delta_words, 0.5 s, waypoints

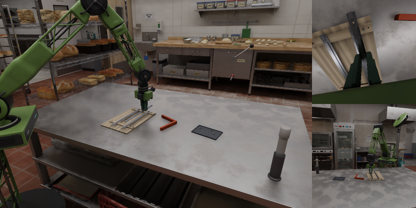R -90 550 1238, 0 100 1, 84 0 -55, 14. Base. Camera 601, -1 38 93, 100 3 0

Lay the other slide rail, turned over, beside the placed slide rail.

R right 9 down 22 near 27 tipaway 0 close 7 B500500500
